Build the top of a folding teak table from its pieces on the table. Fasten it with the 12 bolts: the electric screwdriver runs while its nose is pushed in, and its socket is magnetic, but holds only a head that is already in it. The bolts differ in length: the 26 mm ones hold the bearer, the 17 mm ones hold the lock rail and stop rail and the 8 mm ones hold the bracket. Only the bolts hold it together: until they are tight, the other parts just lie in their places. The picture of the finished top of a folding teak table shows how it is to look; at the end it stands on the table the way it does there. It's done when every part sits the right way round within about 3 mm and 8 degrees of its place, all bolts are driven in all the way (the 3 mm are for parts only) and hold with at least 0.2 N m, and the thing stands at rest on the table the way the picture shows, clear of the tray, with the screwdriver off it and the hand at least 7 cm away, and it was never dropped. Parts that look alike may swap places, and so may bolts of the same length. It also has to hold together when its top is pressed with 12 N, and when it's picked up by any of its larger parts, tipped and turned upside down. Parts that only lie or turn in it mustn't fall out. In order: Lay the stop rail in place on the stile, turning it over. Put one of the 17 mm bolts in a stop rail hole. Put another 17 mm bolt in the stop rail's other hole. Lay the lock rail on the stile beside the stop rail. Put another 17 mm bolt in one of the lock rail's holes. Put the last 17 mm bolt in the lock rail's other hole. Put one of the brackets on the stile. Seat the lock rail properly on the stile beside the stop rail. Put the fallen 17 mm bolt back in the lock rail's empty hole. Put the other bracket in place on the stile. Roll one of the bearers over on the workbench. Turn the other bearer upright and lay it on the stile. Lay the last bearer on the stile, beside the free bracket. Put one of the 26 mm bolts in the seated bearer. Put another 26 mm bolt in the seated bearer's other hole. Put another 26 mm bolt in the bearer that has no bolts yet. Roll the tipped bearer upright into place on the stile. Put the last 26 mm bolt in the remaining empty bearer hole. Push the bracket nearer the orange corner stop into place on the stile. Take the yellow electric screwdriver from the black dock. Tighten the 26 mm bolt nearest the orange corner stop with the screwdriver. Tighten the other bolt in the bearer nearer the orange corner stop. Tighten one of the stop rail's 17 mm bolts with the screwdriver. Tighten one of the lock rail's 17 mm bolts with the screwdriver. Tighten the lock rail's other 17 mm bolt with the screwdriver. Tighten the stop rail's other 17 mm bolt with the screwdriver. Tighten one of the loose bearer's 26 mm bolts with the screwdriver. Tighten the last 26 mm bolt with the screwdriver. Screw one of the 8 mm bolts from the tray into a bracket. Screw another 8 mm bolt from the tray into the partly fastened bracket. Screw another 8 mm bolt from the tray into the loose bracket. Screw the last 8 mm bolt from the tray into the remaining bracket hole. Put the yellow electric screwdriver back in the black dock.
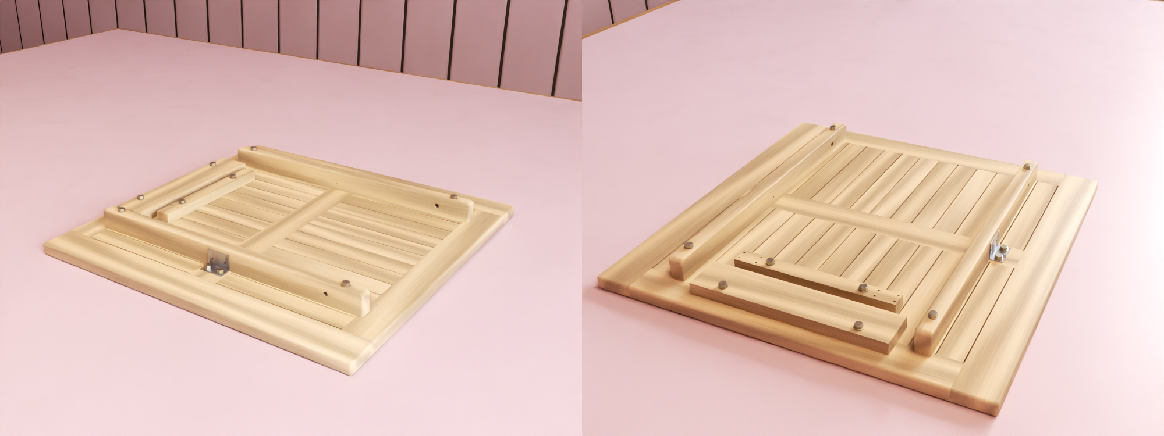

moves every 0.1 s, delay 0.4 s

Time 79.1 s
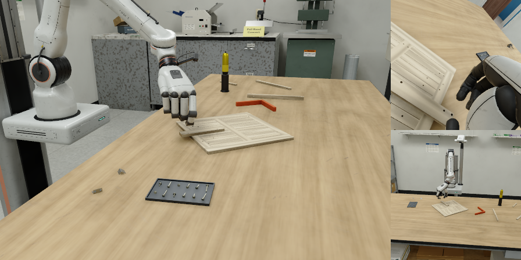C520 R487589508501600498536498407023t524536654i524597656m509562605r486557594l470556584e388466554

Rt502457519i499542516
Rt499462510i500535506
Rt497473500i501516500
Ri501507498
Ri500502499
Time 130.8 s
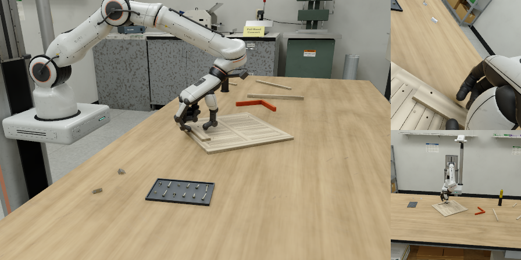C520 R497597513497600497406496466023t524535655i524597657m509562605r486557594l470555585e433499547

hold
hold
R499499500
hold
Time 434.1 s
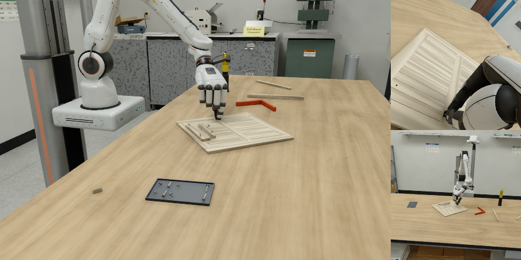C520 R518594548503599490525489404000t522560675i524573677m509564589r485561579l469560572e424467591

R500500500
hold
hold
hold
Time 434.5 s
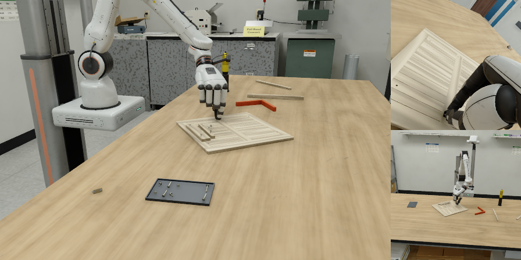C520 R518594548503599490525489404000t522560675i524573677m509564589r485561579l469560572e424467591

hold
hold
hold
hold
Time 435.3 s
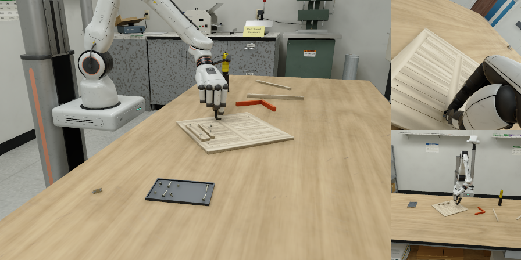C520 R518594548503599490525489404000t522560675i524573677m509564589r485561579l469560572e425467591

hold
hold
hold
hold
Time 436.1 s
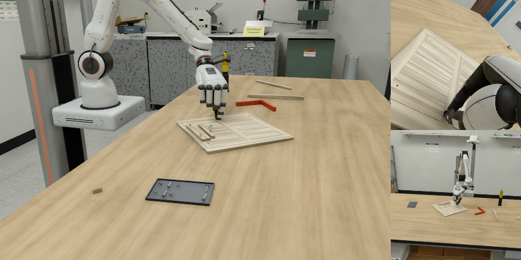C520 R518594548503599490525489404000t522560675i524573677m509564589r485561579l469560572e425467591

hold
hold
hold
Rt500502499i500498499
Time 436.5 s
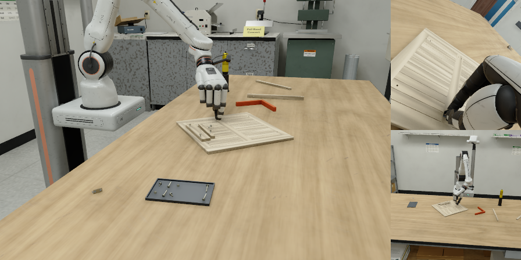C520 R518594548503599490525489404000t522560675i524573677m509564589r485561579l469560572e425467591

Rt500501500i500499500
Rt500499500i500501500
Rt500498500i500502500
Rt500498500i500502500
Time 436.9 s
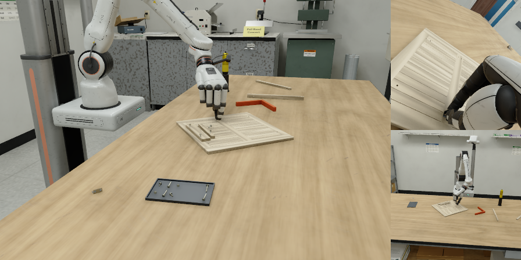C520 R518594548503599490525489404000t522560675i524573677m509564589r485561579l469560572e425467591

Rt500497500i499503500
Rt500496500i499504500
hold
Ri500502500
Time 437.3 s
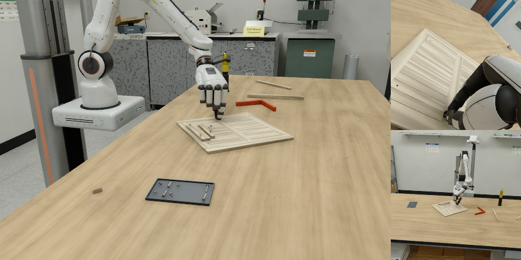C520 R518594548503599490525489404000t522559675i524574677m509564589r485561579l469560572e425467591

hold
hold
Rt501499500
hold
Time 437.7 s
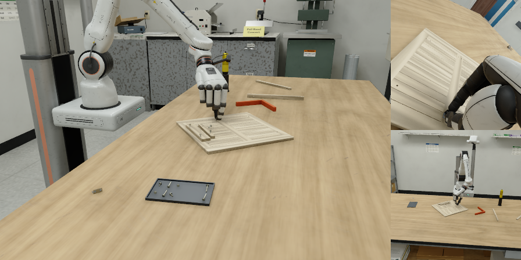C520 R518594548503599490525489404000t521556675i523577677m509564589r485561579l469560572e425467591

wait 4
R499496500t500500501
R499491500
R499487500t499499501i499503501m500497504r500498505l501497503
R499485500t499497501i499504501m500499505l500498504
R499481500t499496501i499505501m500499511r501497510l501497508
R499478499m500501507r501498509l500499507
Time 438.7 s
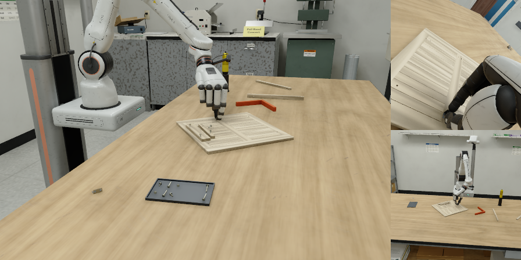C520 R518594548503599490525489404000t522554675i523578677m509564589r485561579l469560572e424467591

R500483499t500498500m500500505l500499507
R499493500m500500503r500499504l500499504
R499498500m500500503r500500502
Rm500500503r500500502
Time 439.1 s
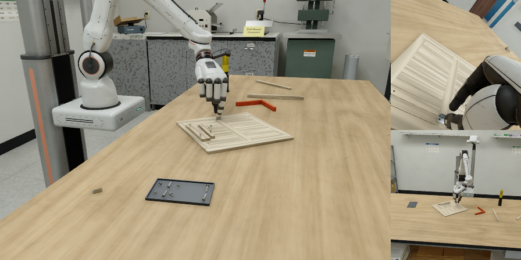C520 R518587548503599490525489404000t521552676i523582678m509562595r485559585l470557577e420466592

Rm499500503l500500501
hold
Rm500500502
hold
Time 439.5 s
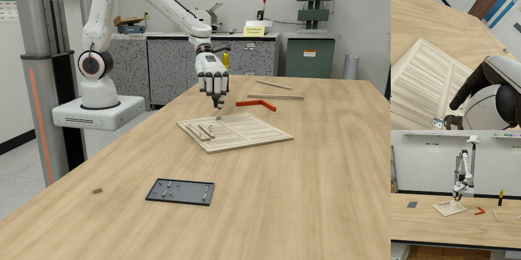C520 R518583548503599490525489404002t521550676i522583678m509562602r486557593l470555584e417465592

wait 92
Ri500501500
Rt500495501i499507502
Rt499478504i498526504
Rt500459504i497548502
Rt500444498i498552497
Rt501455495i501539494
hold
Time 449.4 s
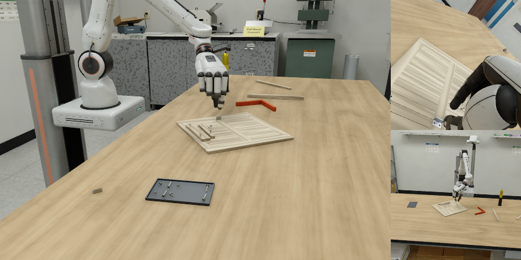C520 R518583548503599490525489404006t521548677i522587679m509562605r486557594l470555585e417465592

hold
hold
hold
hold
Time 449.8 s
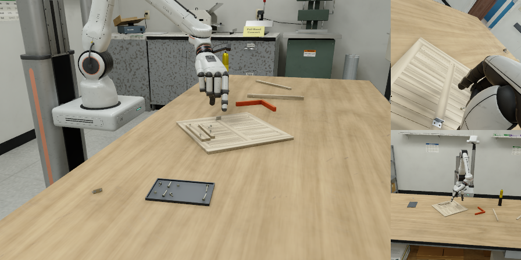C520 R518583548503599490525489404093t521489677i520644677m509562605r486557594l470555585e417465592

Rt500502501i500491502
R499500500500502499500t500508501i500485502
R499500499500505499500t500511501i500483501
R499500498501508499500t500513501i500488500
R499501498501512498500i500489500
R499501498501515497500i500487500
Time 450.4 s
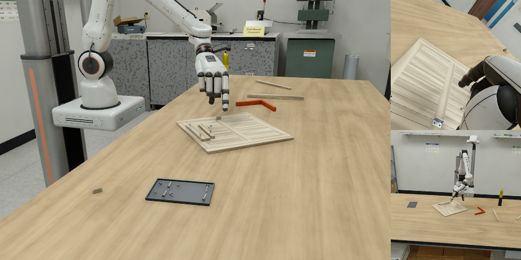C520 R518583548503599490524489404096t521485676i521643677m509562605r486557594l470555585e417465592

R498502498501517496500t500503498i500487500
R498501497500518496500t500508499i500488495
R498502497500518497500t500511500i500488486
R499501497501517497500t500512500i502488479
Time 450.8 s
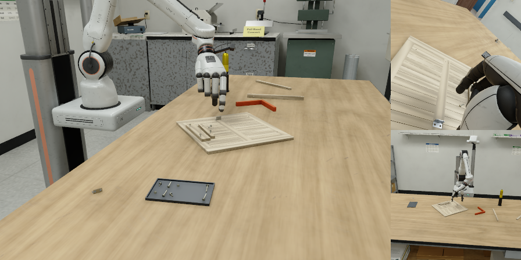C520 R518584547505599490509490401072t522500678i521625678m509562605r486557594l470555585e420466592

R499502497501517497500t500512500i502489484
R498502497500518497500t500510498i502490492
R498502498500518497500t500510493i501489499
R499501498500517497500t500511486i501488500
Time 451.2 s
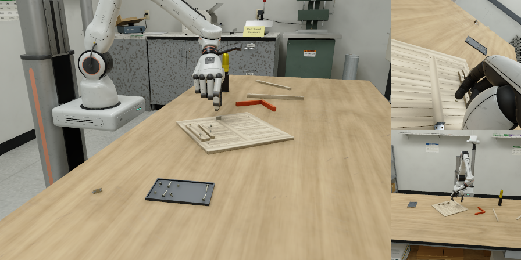C520 R518584546508599489482491402054t522509677i522606668m509562605r486557594l470555585e426468592

R499501498500517497500t501511480i501488500
R499501497500518497500t502511485i501495500
R498502497500518498500t502509492i501495500
R499502498500518498500t501509498i500496500
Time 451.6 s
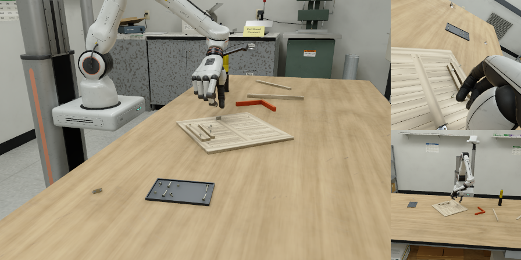C520 R517585545510599487456493411034t522523673i524593657m509562605r486557594l470555585e432470591

R499502498500517498500i500496500
R498502498500518498500t500506499
R498501497500518498500t500510500
R499501497500518498500t500501499i500498499
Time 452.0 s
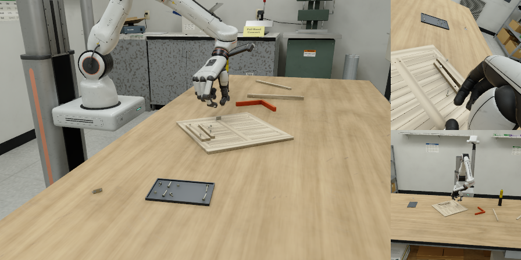C520 R517586544510598484432495426015t524537655i526584657m509562605r486557594l470555585e439474590

R499502498500518498500t501502499i501496498m500500498r500500498l500500498
R499502498500518498500t501502498i501494497m500499495r500500496l501500496
R499501497499517499500t501505498r500500496l501501496
R499501497499518499500m500500495r500500496l501501496
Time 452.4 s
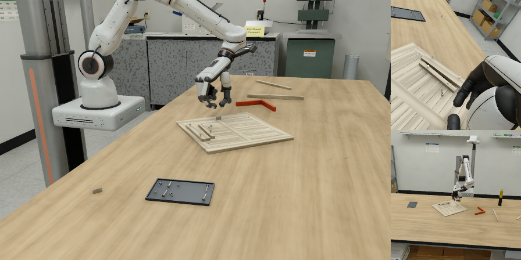C520 R517587543509598480415497448005t524546655i526582657m509562605r486557594l470555585e445478588

R499502498500518499500t500503499m500500495r500500496l501501496
R499502497500518499500t500502500r500500496
R499502496500517500500t500502500m500500496r500501496l500501497
R500501497500518500500t499502502i499506502m499500509r500500507l500499507
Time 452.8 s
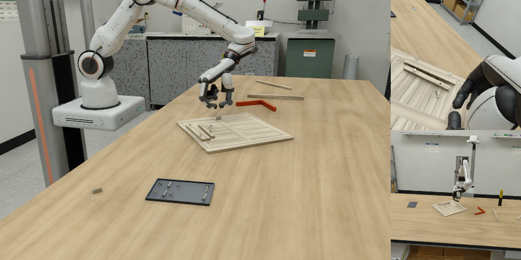C520 R517588542505597477404499473000t525549653i527576654m509561600r486557590l471556581e451483585

R500501497499518500500l500499507
R499502497499518500500i499505502
R499502497500518501500t500500501l499500502
R500501496500518501500
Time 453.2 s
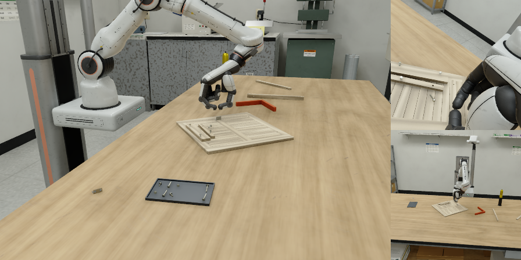C520 R516589541499597476400499501000t525551652i527575654m509562595r486558585l471557577e456488581

R500502496500517501500
R499502497500515501500
R499502498500513501500
R500500498500509500500
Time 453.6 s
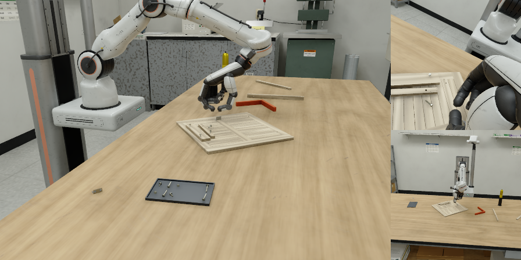C520 R516590540491597476404498529000t524552654i526582657m509561605r486557594l470556584e461494576

R499500498500506500500
hold
R499500500
hold
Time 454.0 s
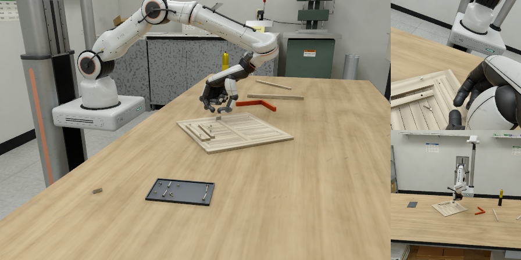C520 R516591539484596479413496549000t524552655i526582657m509561605r486557594l470556585e464500571

hold
hold
hold
hold
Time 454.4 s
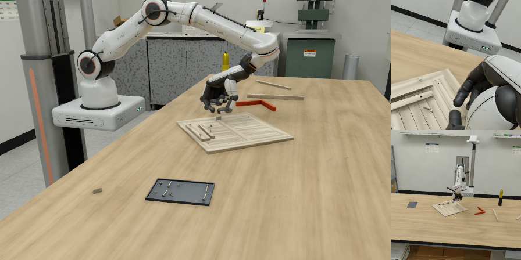C520 R516591538483596479415496553000t524552655i526582657m509561605r486557594l470556585e464501570

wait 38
R499498500
R499486500
R499474500
R499478500
R499492500
hold
hold
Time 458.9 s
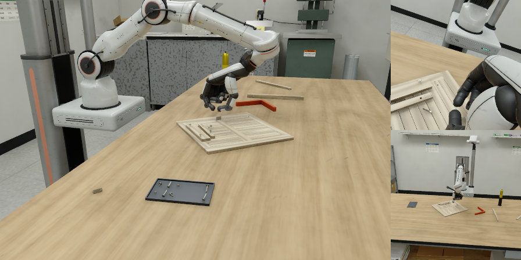C520 R516587538483596479415496552000t524552655i526582657m509561605r486557594l470556585e464500570

hold
hold
B500504500
B500517500
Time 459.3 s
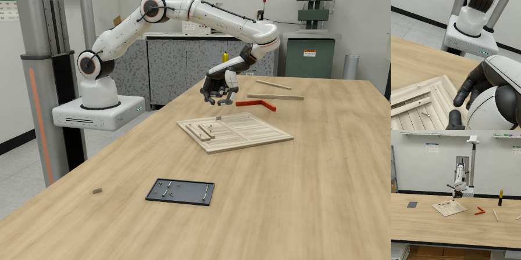C520 R516583538483596479415496552000t524552655i526582657m509561605r486557594l470556585e462498571

B499532500
B499542500
B499542500
B499532500
B500516501
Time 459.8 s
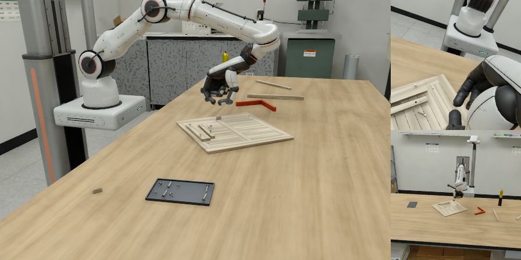C520 R517583542483597480415496553000t524552655i526582657m509561605r486557594l470556585e463498573

hold
hold
hold
hold
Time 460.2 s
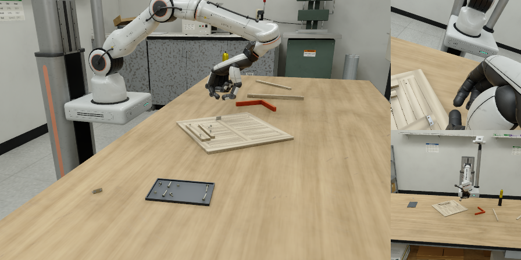C520 R522583558483596479415496552000t524552655i526582657m509561605r486557594l470556585e468498590

hold
hold
hold
hold
